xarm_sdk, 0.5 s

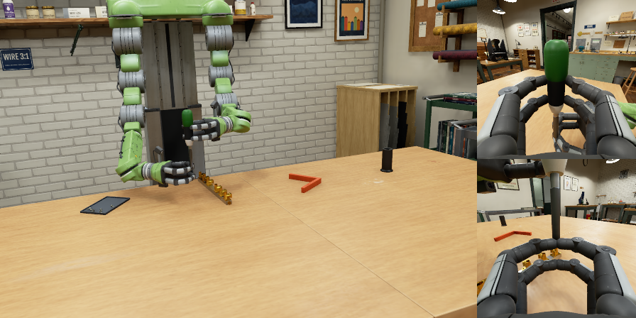R 615 -95 857, 64 77 0, 77 -64 0, 0, tips 18 -6 130, 18 7 130, -18 5 130, -18 -5 130. L 609 -96 997, 47 -88 1, -88 -47 -2, 22, tips 19 18 145, 18 -19 145, -18 -19 145, -18 19 145. Base. Camera 1921 -415 1242, -91 34 -25, 36 93 -5
right.set_servo_cartesian([615.0, -95.1, 857.5, 5.6, -89.7, -135.7])
right.set_gripper_position(0)
right.move_thumb(18.4, -5.5, 129.7)
right.move_index(18.4, 6.7, 129.8)
right.move_middle(-18.4, 4.8, 129.7)
right.move_ring(-18.4, -5.0, 129.8)
left.set_servo_cartesian([609.2, -95.9, 996.7, -56.3, -88.8, 174.2])
left.set_gripper_position(146)
left.move_thumb(19.1, 18.1, 145.3)
left.move_index(18.4, -19.5, 145.1)
left.move_middle(-18.4, -19.2, 145.1)
left.move_ring(-18.4, 18.7, 145.2)
base.move(0.0, 0.0, 0.0)

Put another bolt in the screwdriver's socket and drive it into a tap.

right.set_servo_cartesian([615.0, -95.6, 857.0, 7.7, -89.8, -137.7])
right.set_gripper_position(1)
right.move_thumb(18.4, 2.9, 124.3)
right.move_index(18.4, -7.3, 119.4)
right.move_middle(-18.4, -9.2, 119.7)
right.move_ring(-18.4, 9.0, 119.9)
left.set_servo_cartesian([608.8, -95.7, 994.7, -65.0, -88.8, 182.8])
left.set_gripper_position(47)
left.move_thumb(19.0, -12.9, 128.0)
left.move_index(17.4, 23.6, 118.1)
left.move_middle(-19.4, 23.3, 118.2)
left.move_ring(-19.4, -25.3, 116.2)
base.move(-0.1, -0.1, 0.0)
